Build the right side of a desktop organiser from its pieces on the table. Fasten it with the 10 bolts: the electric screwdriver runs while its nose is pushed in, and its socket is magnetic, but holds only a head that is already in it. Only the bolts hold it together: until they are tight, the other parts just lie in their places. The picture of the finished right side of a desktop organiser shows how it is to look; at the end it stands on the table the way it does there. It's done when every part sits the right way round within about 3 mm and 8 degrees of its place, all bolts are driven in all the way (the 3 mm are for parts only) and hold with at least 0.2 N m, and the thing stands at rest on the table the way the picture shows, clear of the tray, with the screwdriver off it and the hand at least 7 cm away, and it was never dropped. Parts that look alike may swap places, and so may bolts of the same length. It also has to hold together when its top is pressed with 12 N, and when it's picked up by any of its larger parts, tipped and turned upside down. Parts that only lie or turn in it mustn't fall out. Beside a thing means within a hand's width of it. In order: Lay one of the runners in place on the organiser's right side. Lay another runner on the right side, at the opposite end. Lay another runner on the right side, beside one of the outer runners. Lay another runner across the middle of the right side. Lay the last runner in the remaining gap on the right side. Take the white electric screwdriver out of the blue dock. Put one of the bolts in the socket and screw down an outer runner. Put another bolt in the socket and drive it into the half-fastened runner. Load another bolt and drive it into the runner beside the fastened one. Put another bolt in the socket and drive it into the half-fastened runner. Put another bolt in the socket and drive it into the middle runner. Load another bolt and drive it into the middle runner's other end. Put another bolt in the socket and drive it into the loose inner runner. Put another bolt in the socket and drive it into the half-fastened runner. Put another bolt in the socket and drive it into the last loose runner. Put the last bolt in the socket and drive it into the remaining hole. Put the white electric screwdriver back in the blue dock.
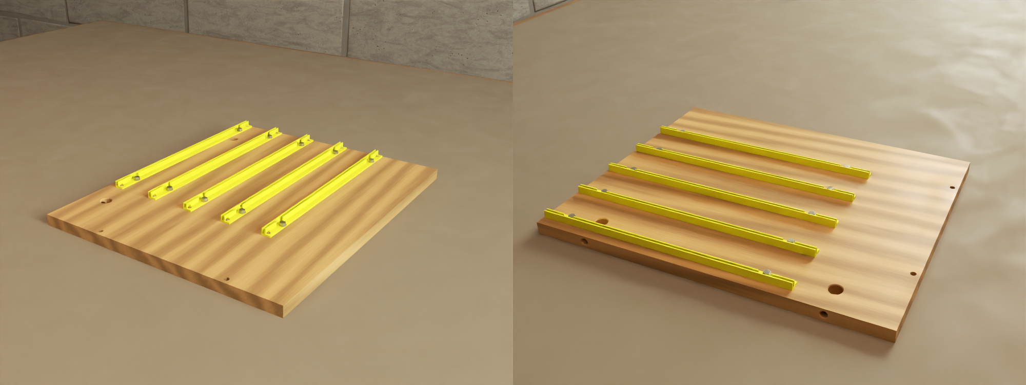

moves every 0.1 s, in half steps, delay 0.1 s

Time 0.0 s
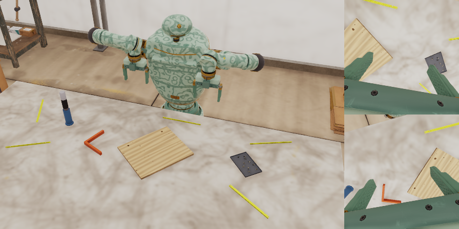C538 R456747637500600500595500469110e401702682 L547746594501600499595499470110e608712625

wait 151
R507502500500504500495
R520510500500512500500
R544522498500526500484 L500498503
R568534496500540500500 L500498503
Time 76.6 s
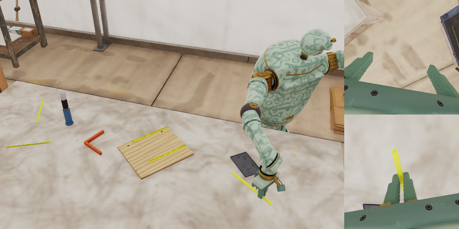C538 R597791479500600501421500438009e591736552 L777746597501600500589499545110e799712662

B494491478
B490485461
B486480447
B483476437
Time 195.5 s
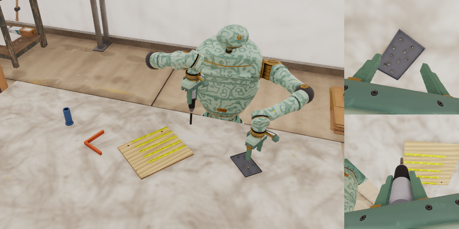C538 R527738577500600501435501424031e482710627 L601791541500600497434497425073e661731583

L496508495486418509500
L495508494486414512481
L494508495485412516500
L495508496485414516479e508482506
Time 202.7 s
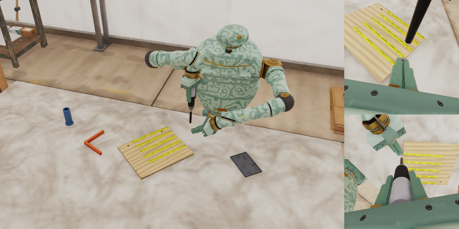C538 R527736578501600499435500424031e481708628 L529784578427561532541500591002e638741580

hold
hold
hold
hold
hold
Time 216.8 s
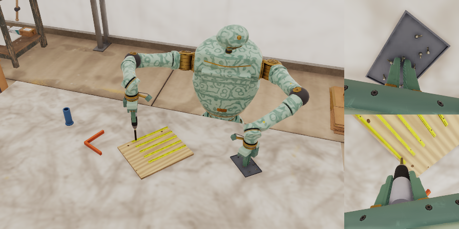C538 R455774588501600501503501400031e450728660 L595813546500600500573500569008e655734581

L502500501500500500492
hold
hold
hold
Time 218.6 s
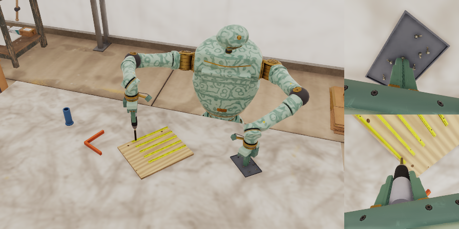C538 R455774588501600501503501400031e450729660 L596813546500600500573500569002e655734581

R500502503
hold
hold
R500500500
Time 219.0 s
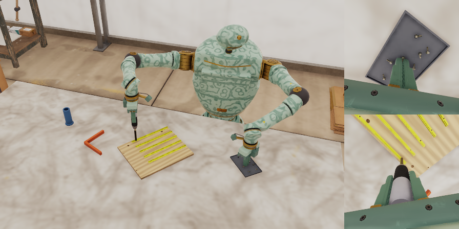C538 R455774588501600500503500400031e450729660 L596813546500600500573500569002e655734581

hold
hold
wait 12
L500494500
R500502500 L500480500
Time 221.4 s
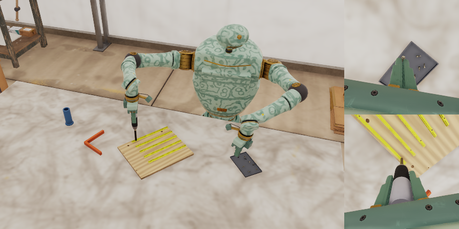C538 R456775588500600500503500400031e450729660 L578800552480598509565506576002e650730581

L398500529519484534500
L398498529519484534500
L398498529522484534500
R499508502 L400500527522486534500
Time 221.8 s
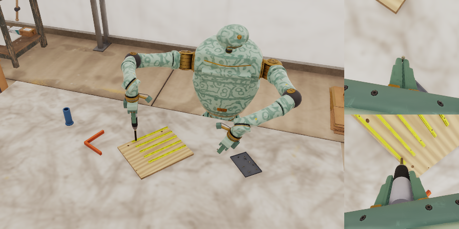C538 R456775588500600500503500400031e450729660 L560800557459590518555509583002e646736580

L401500526523486532500
L400498527523486532500
L402498527523488532500
L408500526523488530500e457566510
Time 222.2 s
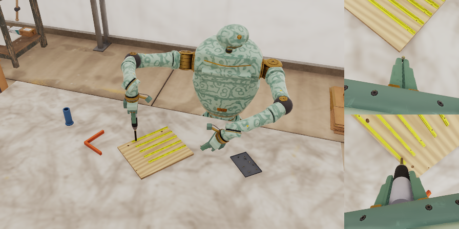C538 R455775588501600500503500400031e450729660 L539799563438574528546505589002e637746580

R500508500 L427510520518490523500e462568514
Re498512499 L453522512511494516500
L478532506
R499508502 L493536502
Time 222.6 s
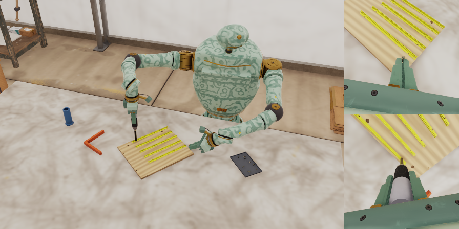C538 R456776588500600501503501400031e450730660 L526802566427561532540501591002e629759583

L499530502502500501500
L500524500
R500508500 L500518500500500500500
L500512500
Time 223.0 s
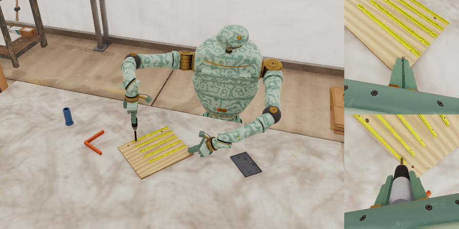C538 R455776588501600500503500400031e450730660 L525808567427560532540500591002e628764584

L502508501
L500506500
L500508500
hold
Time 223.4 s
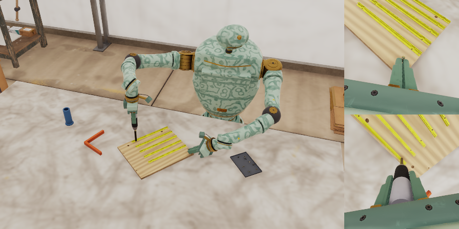C538 R456776588500600500503500400031e450730660 L525809567426560532540500592002e628764584

hold
hold
R500508500
hold
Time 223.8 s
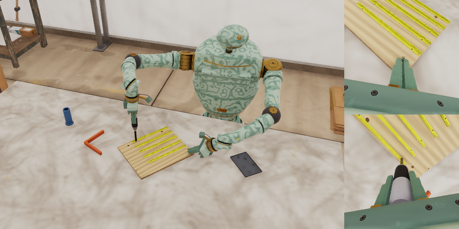C538 R455776588500600500503500400031e450730660 L525809567426559532540500592002e628765584

hold
R500508500
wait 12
R500504500
R500502500
R500498500
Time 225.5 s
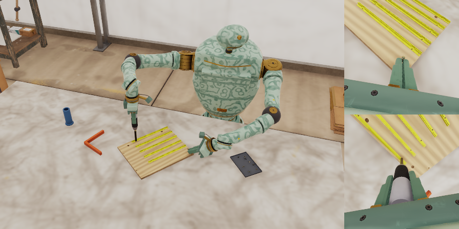C538 R456776588500600500503500400031e450730660 L525809566426559532540500592002e628765584

R499494502
R500492500
R500484500
R500468500
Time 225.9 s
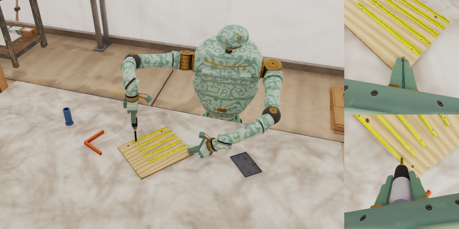C538 R455775588501600500503500400031e450730660 L525809566426559532540500591002e628764584

R507454500500502500500 L502504501
R518444499500506500500 L500498500
R538444496500512500500 L500482503500500500500
R565448494500520500500 L502460507502500504500
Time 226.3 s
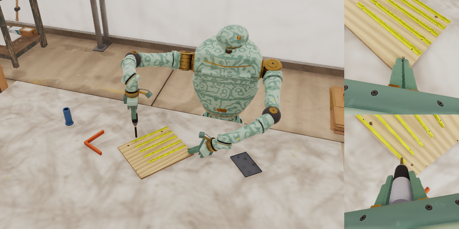C538 R458765588501600500499500400031e451725658 L525809566427560532540500591002e628764584

R586454492500526500500 L507438518507500518500
R594456491500528500500 L514422535515500536500
R597458490500530500500 L518418546521500548500e567560518
R599458492500530500500 L516418549521500548500
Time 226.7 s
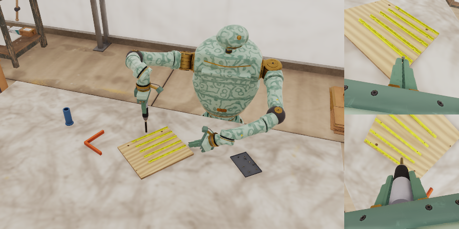C538 R475756586500600501481501402031e456720652 L527795571418545535540501592002e639768584

R599458492500530500500 L507432540517500538500
R597460490500530500500 L498458526510502523500
R596458489498530499500 L492480514
R596458489498530499500
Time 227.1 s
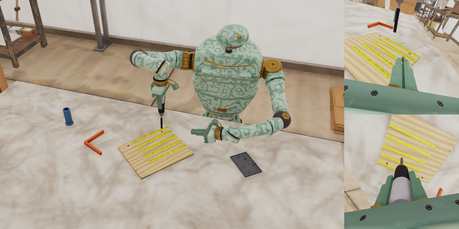C538 R496748584500600501459501409031e463715642 L528784578411521539540500592002e643774587

R593456492500530500500
R593458492500530500500
R587466490498526499500
R577480488498518499500
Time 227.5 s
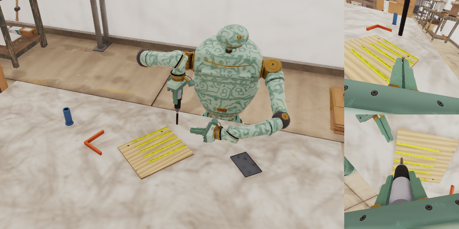C538 R513740582500600500443500418031e471711635 L527783578411521539540500591002e642774587

R560490487500512500500e539502464
R540500490 Le500506503
R521502496e512506487
Le505510494
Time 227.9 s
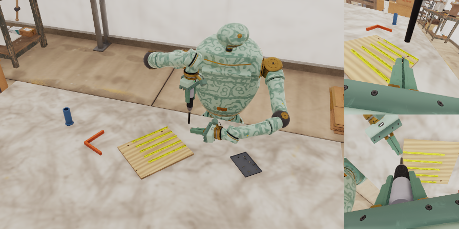C538 R526737579500600500435500424031e480710628 L527783578411521539541501591002e642774588

Re500494503
R500502503
hold
hold
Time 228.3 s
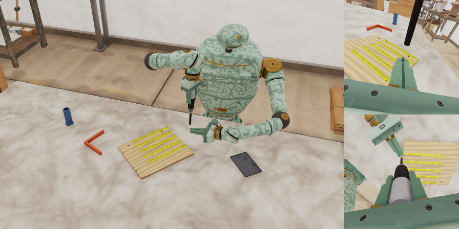C538 R526738578500600500435500424031e480710627 L527783578411521539540500591002e642774588

hold
hold
hold
hold
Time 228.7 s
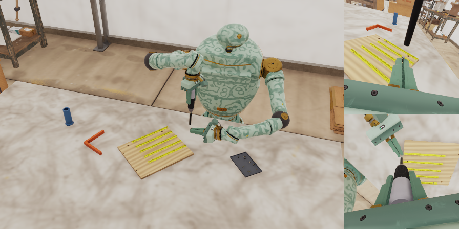C538 R526739578500600500435500424031e480711627 L527783578411521539540500591002e642774588

hold
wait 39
R503502500
R508514499
R508522499
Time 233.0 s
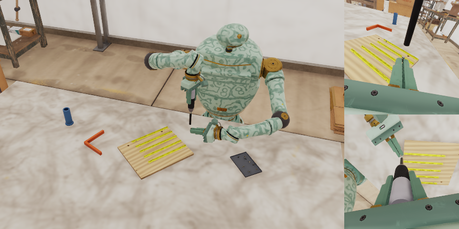C538 R527739578500600500435500424031e480712627 L527783578411521539540500591002e642774588

R507520500
R503514502 L500496503
R500508503
R500502503
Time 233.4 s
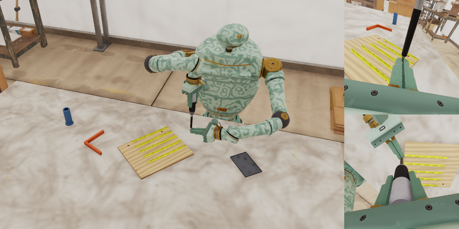C538 R528744578500600500435500424031e480714626 L527783578411521539540500591002e642774588

R502502501
hold
hold
hold
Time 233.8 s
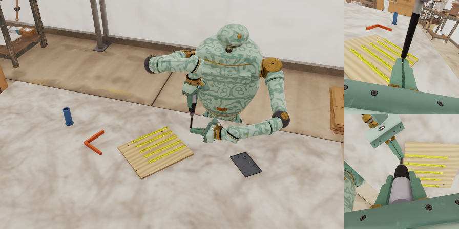C538 R528744578500600500435500424031e480715626 L527783578411521539540500591002e642774588

hold
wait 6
R500500503498492499500
R500498503500454497500
R500498503501412498500
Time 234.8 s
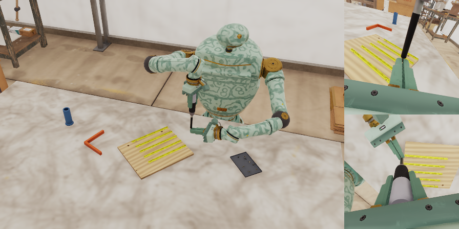C538 R528744578500600500445500416031e479714626 L527783578411521539540500591001e642774588

R500498503500388500500
R500498503500394500500e498490506
hold
R500500503501488498500
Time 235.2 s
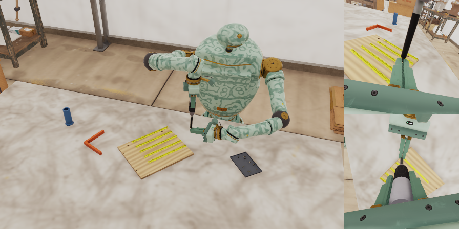C538 R528744578500600500507500400031e479711628 L527783578411521539540500591001e642774588

R500500503500466500500
R500498503500418500500
R500496503500392500500
R499498502500396500500
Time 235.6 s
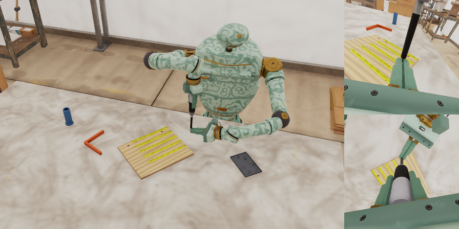C538 R528744578500600500553500415031e479709629 L527783579411521539540500591001e642774588

hold
R499500502500494500500
R502500501500512500500
hold
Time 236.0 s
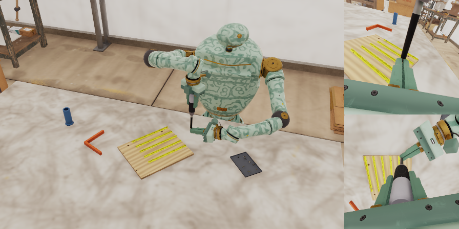C538 R528744578500600501570500428031e479708629 L527783578411521539540500591002e642774588

hold
R500496503
hold
hold
